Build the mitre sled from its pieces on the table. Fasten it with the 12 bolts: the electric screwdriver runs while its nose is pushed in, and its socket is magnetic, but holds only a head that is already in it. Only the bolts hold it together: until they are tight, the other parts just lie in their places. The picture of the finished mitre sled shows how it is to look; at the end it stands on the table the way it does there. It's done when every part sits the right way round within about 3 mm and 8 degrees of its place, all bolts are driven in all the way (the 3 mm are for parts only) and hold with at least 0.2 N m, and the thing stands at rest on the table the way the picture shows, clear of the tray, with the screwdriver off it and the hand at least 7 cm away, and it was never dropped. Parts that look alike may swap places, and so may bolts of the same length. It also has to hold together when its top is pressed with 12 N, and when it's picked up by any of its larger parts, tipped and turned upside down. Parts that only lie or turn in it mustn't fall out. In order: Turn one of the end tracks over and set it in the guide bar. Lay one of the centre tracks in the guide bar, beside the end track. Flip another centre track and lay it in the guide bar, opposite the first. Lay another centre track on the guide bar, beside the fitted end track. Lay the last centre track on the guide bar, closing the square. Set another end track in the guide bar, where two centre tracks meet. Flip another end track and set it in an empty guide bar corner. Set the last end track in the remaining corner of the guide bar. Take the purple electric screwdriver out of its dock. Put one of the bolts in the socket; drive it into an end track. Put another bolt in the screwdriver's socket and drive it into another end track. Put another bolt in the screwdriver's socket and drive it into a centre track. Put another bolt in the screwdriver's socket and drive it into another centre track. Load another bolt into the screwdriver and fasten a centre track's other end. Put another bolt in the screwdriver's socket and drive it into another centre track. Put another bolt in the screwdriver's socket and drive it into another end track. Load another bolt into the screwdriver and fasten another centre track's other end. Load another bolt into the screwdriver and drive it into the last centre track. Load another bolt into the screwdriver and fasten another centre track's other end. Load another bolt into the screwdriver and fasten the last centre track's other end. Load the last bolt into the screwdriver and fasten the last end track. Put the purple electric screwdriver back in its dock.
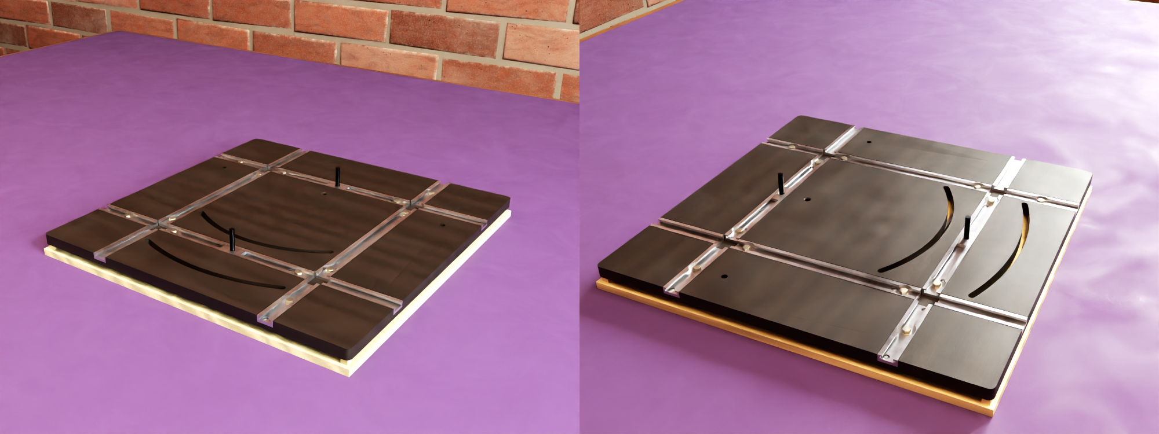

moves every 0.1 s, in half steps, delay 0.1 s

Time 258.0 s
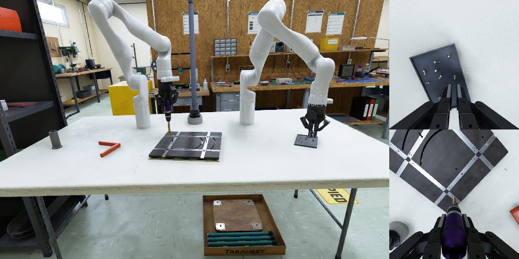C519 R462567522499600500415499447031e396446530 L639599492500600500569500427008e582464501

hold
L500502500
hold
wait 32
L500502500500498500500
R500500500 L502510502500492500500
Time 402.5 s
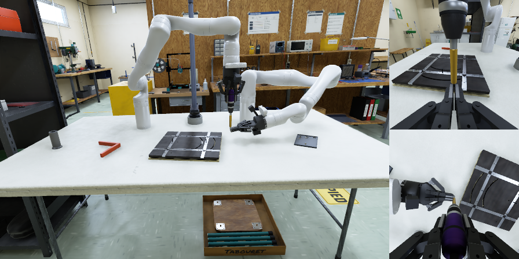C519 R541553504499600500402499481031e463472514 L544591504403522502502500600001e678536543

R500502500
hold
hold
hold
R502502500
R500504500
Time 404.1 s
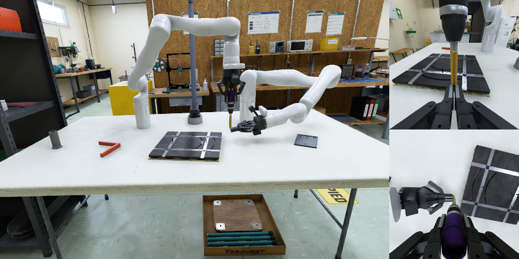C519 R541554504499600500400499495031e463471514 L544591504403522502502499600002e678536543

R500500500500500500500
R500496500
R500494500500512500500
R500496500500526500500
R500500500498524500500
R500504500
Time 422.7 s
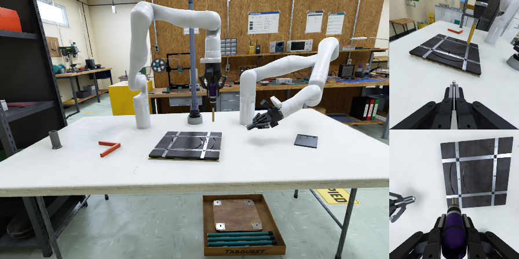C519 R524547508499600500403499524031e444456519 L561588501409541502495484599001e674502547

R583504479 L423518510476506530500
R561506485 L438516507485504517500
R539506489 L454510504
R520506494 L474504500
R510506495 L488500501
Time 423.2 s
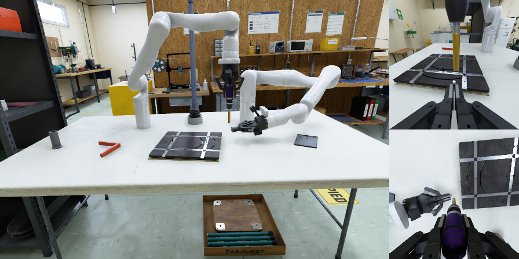C519 R541549504499600500403499524031e463468518 L544591504402522502502499600001e679537544

R506504500
R502502500
R500500500
hold
R500498500
hold
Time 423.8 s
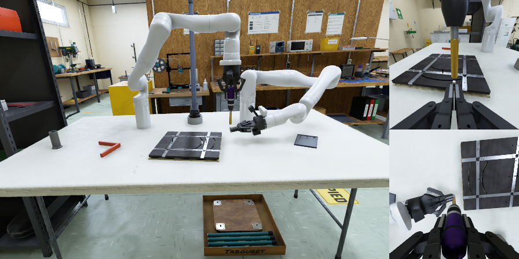C519 R542550504499600500403499524031e464469517 L544591504402522502502499600001e678537543

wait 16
R500502500500490500500e497506492
R498506498500478500500
R498508498500472500500
R498508498500470500500
R498506500500472500500
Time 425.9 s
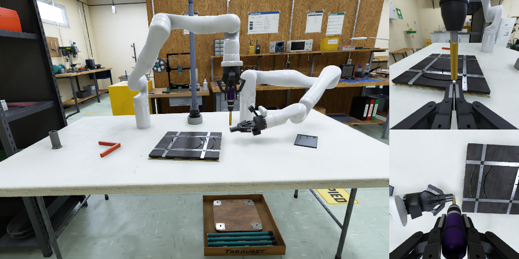C519 R541551504499600500400499508031e463470515 L544591504402522502502499600001e678537543

R498506498500478500500
R500502500500486500500
R500502500
R500502500500498500500
R500502500
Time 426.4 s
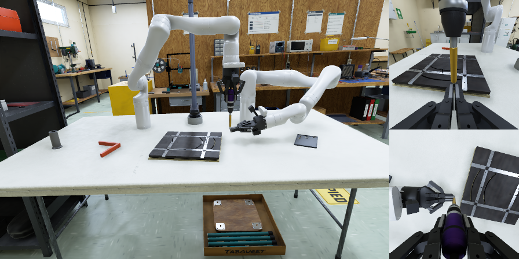C519 R541553503499600500400499494031e463471514 L544591504402522502502499600001e678537543

R500502500
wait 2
R502500500 L500498500
R502502500
R500506500
hold
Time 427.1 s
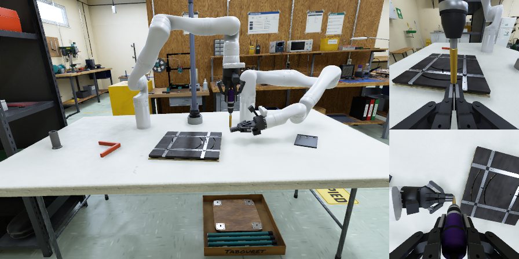C519 R541553503499600500400499494031e463471514 L544591504403522502502499600001e678537543

hold
R500502500
R500498500
R500498500500488500500
R500498500500474500500
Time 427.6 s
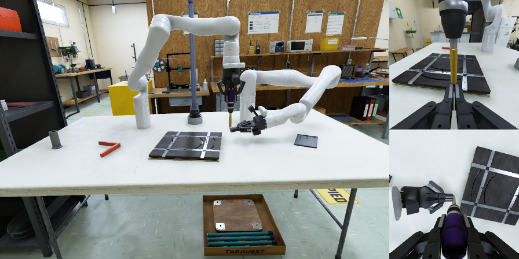C519 R541553503499600500400499494031e463471514 L544591504403522502502499600001e678537543

R500502500500476500500
R500508500500488500500
hold
R498506500
R498502500
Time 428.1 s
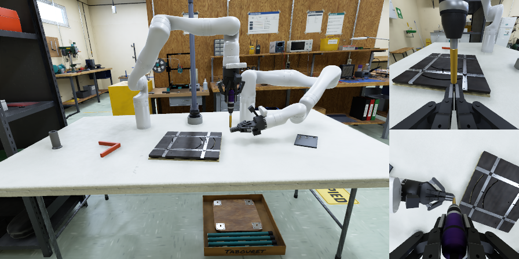C519 R541554503499600499402499479031e463472513 L544591504403523502502499600001e678537543

R500498500
R500498500500490500500
R500500500500474500500
R500502500500474500500
R500508500
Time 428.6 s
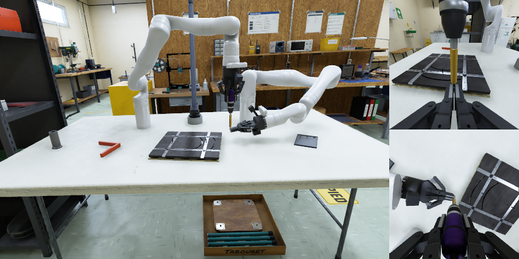C519 R541553504500600499405499470031e463472513 L544591504403522502502499600001e678537543

R500508500
hold
R500502500
R500498500500500500500
R500496500500488500500
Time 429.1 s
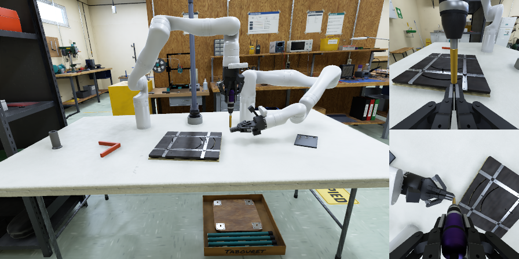C519 R541554504499600500406499465031e463472513 L544591504403523502502499600001e678537543

R500498500500474500500
R500502500500476500500
R500508500
R500508500
R500506500500500500500
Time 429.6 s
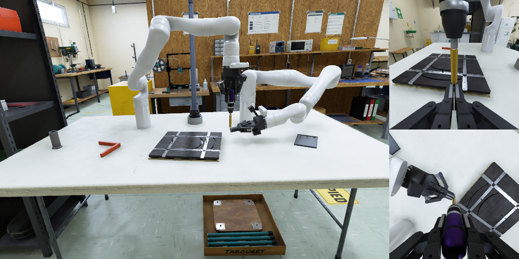C519 R541553504499600499412499452031e463473512 L544591504403523502502499600001e678537543

R500504500
R500500500
hold
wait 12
R500500500
R502498500500504500500
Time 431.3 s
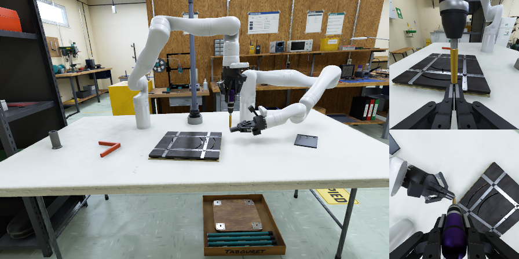C519 R541553504499600500412499452031e463473512 L544591504403522502502499600001e678537543

R500498500500518500500
R500498500500530500500e498498500
R500500500500534500500
R500500500500534500500
R500500502500534500500
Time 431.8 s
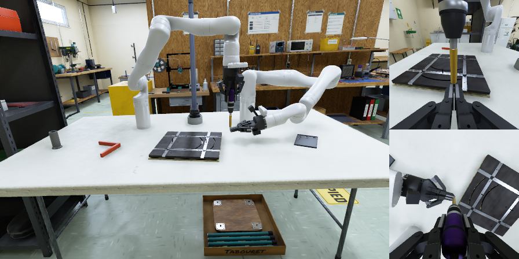C519 R541553503499600500404499472031e463473512 L544591504403522502502499600001e678537543

R500500502500534500500
R500500502500536500500
R500500500500532500500
R498504500
R498508500500504500500
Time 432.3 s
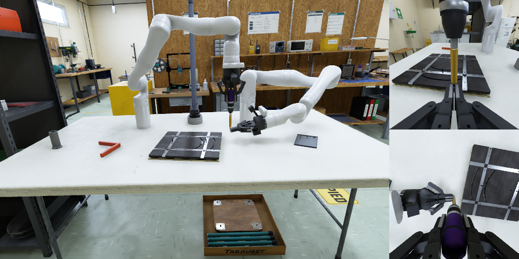C519 R541553504499600500400499502031e463471514 L544591504403522502502499600001e678537543

hold
R500504500
R500500500
R500498500500504500500
R500498500500520500500
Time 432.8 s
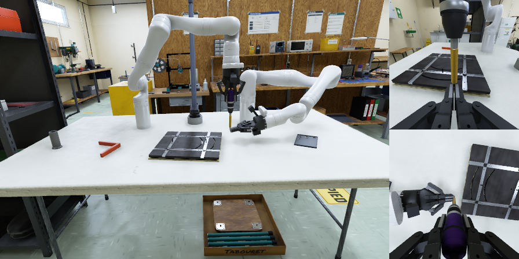C519 R541553504499600500400499503031e463471515 L544591504403523502502499600001e678537543

R500500500500528500500
R500506500500518500500
R500508500
R498508500
R498504500
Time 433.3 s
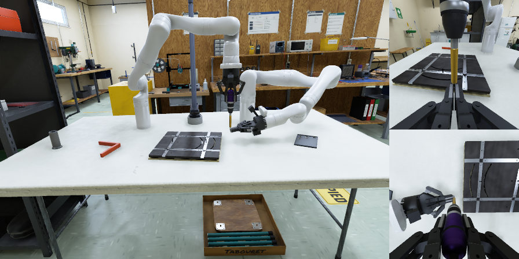C519 R541554504499600499401499517031e463470516 L544591504403523502502499600001e678537543

R500500500
R500496500500504500500
R500498500500520500500
R500500500500528500500
R500506500500518500500
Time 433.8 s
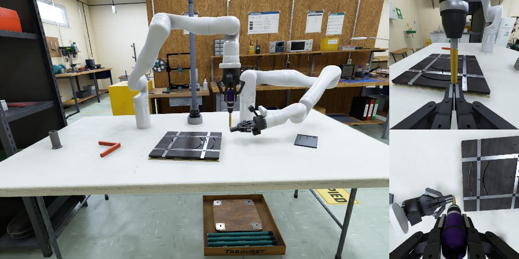C519 R541553504499600500404499526031e463469516 L544591504403522502502499600001e678537543

R500508500
hold
hold
R500500500
R500496500500504500500
R500496500500520500500
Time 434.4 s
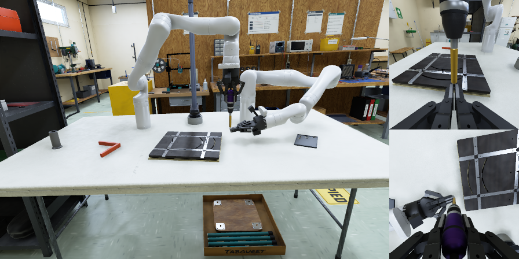C519 R541553503499600500405499531031e463469516 L544591504403523502502499600001e678537543

R500500500500528500500
R500504500500518500500
R500508500
hold
hold
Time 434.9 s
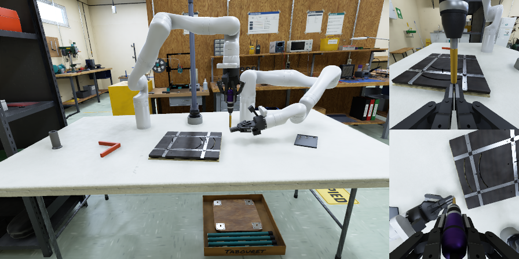C519 R541554503499600500410499544031e464468517 L544591504403523502502499600001e678537543

R500502500
R500500500
hold
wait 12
R500498500
R500498500500506500500
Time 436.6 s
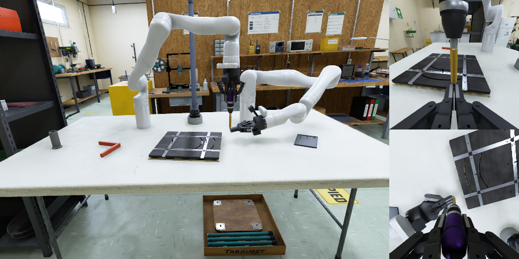C519 R541553503499600500410499544031e464468517 L544591504403522502502499600001e678537543

R500498500500514500500
R500498500500518500500
R500500500500520500500
R500502500500516498500
R500506500
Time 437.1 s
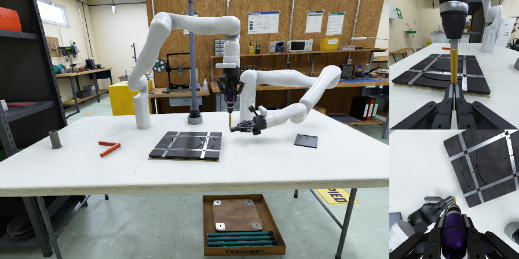C519 R541553503499600500415499553031e464468518 L544591504402522502502499600001e678537543

R500504500
R500504500500500500500
R500500500
R500494500
R500494500500508500500e500504496
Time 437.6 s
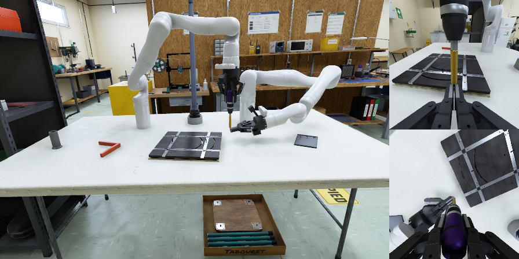C519 R541554503499600500418499557031e464468518 L544591504403522502502499600001e678537543

R502494500500524500500
R502498498500528500500
R500504500
R500506502
hold
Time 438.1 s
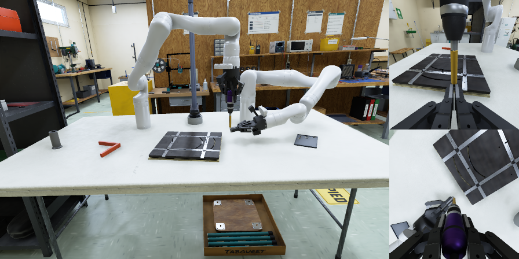C519 R541554503499600500427500569031e464468518 L544591504403522502502499600001e678537543

R500500500
R500496500
R500494500500508500500
R500494500500524500500
R500498500500528498500
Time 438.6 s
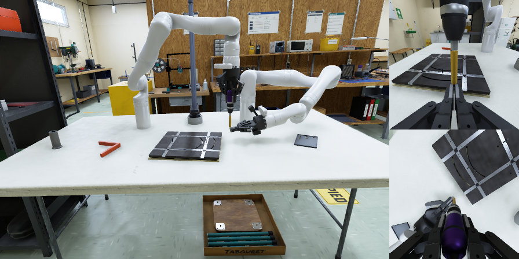C519 R541554503499600500430499572031e464468519 L544591504402522502502499600001e678537543

R500502500
R500504500
hold
R500500500
R500496500
R500494500500510500500
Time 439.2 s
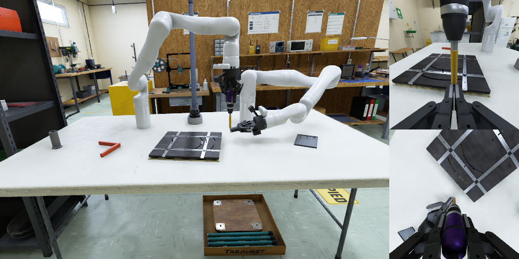C519 R541554503499600500438500578031e464467519 L544591504403522502502499600001e678537543

R500494500500524500500
R500498500500526500500
R500502500
R500504502
hold
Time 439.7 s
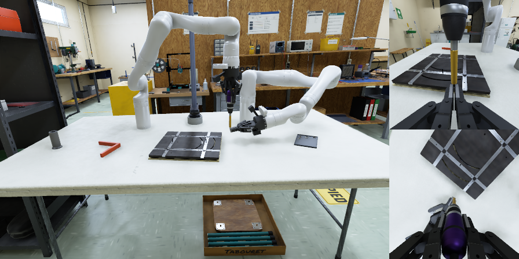C519 R541554503500600500450500586031e464466520 L544591504403522502502499600001e678537543

hold
R500498500
hold
R500498500500502500500
hold
hold
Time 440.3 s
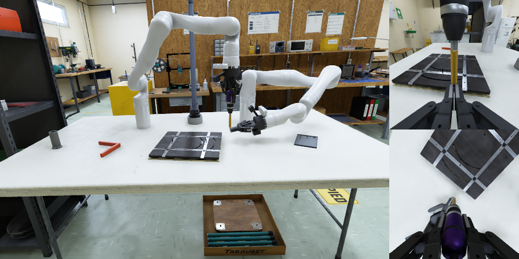C519 R541554503499600500450500587031e464466520 L544591504403522502502499600001e678537543

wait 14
L500500500500500500514
L500500500500500500505
hold
hold
hold
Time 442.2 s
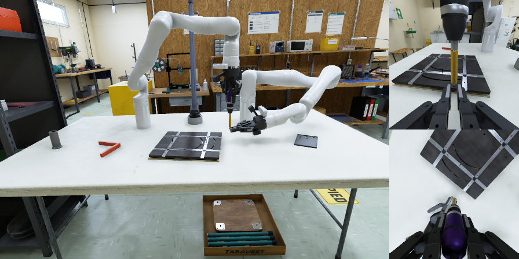C519 R541554503499600500450500587031e464466520 L544591504403522502502499600010e678537543

hold
R500494500 L506500500
R500484500 L516498501
R496478494 L526492500
R489482485 L528486500
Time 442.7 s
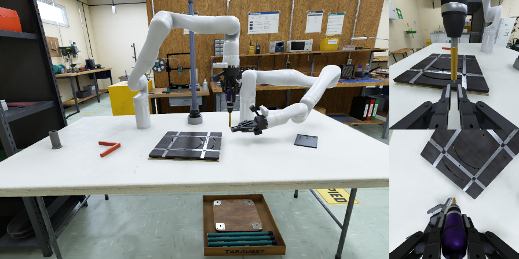C519 R541552503499600500450500587031e464466521 L546590504402522502502499600011e679536544

R471496466 L540486501506498498500
R456506447 L560490501515496491500
R443510434 L572496500533492483500
R438510429 L566498501550484474500
R434510427 L558502499560478469500
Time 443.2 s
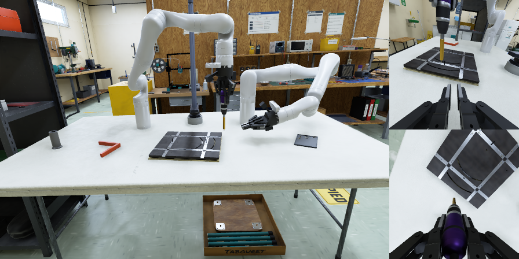C519 R530553491499600500450499587031e457465517 L560588504405531501496482598011e680522551

R434510425 L554502500560474467500
R434514425 L556504501558472467500e428350474
R436516427 L554504502556468467500
R438518429 L552504500554464468500
R449524440 L550504502550464468500
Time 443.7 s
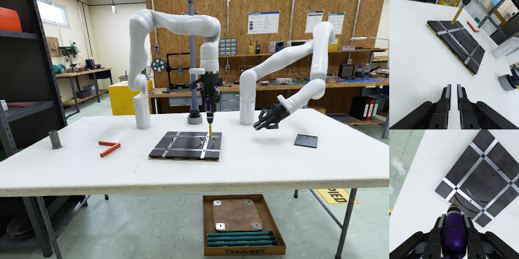C519 R515556473499600500450499587031e445466509 L574588504416554501464444575011e665484547

R462532455 L548502502546462468500
R474534472e484518477 L548502500542460471500
R485528485 L546502500538460471500
R495520492 L546502500534460471500
R502514500 L544500500532460471500
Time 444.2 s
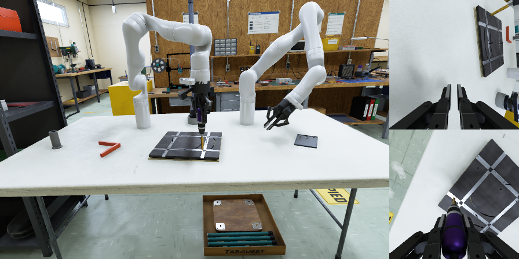C519 R505564462499600500450499587031e439470503 L587589504434575501428436528011e644461543

R500510500 L544500500530458473500
R500506500 L542500501528456474500
L542500501526456474500e416462481
R500502500 L542500501524454472500e408464473
R500500500 L542500501522452472500e405470472
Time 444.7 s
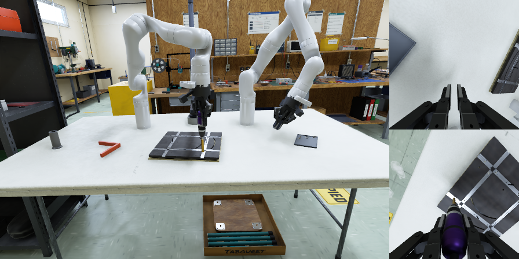C519 R505567462499600500450499587031e439470502 L600589504455590500413457475011e625449540

L544502502518452472500e409478469
L546504502516452473500e411484467
L546508502516448471500e415492465
L546510500514446471500e415498463
L546512500510446471500e414506457
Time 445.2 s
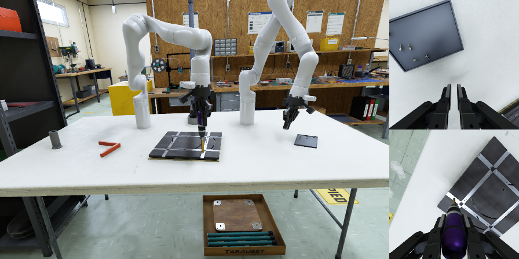C519 R505567462499600500450499587031e439470502 L612590505479598499429484431011e602444532

L548520500508448471500
L548532502506452473500
L538534503505466482500
L522530502501484490500
L512522501
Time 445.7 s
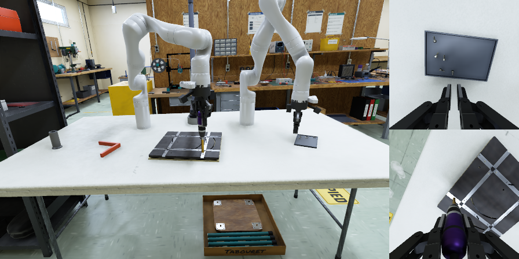C519 R505567462499600500450500587031e439470502 L624597505499600500461499408011e589448522

L504514502
L504506500
L500504500
hold
L500502500
